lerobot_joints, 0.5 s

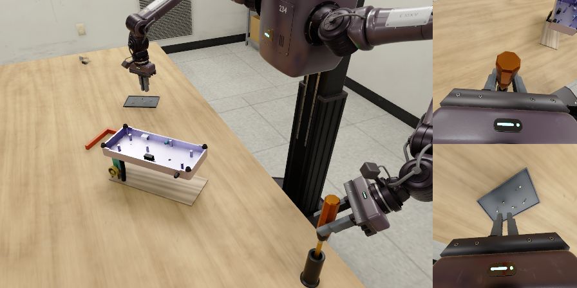R joints 96 61 -123 77 -63 9 -109, 490 -452 66, 0 0 -100, 60 -80 0, 9. L joints 43 121 -87 97 2 44 74, 356 580 213, 67 -36 -65, -47 -88 0, 30. Torso joints 729. Base. Camera 757 924 782, -33 -73 -60, -91 41 0
{"right_j1.pos": 95.7, "right_j2.pos": 61.1, "right_j3.pos": -123.3, "right_j4.pos": 77.2, "right_j5.pos": -62.8, "right_j6.pos": 8.6, "right_j7.pos": -109.4, "right_grip.pos": 9, "left_j1.pos": 42.7, "left_j2.pos": 120.6, "left_j3.pos": -86.8, "left_j4.pos": 97.2, "left_j5.pos": 2.0, "left_j6.pos": 44.5, "left_j7.pos": 73.6, "left_grip.pos": 27, "t1.pos": 729.4, "forward.pos": 0.0, "left.pos": 0.0, "turn_left.pos": 0.0}

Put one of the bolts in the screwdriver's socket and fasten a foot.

{"right_j1.pos": 93.0, "right_j2.pos": 59.4, "right_j3.pos": -123.1, "right_j4.pos": 75.6, "right_j5.pos": -60.5, "right_j6.pos": 8.6, "right_j7.pos": -108.3, "right_grip.pos": 9, "left_j1.pos": 42.2, "left_j2.pos": 128.0, "left_j3.pos": -75.4, "left_j4.pos": 109.1, "left_j5.pos": -4.5, "left_j6.pos": 40.8, "left_j7.pos": 78.6, "left_grip.pos": 18, "t1.pos": 729.5, "forward.pos": 0.0, "left.pos": 0.1, "turn_left.pos": 0.0}
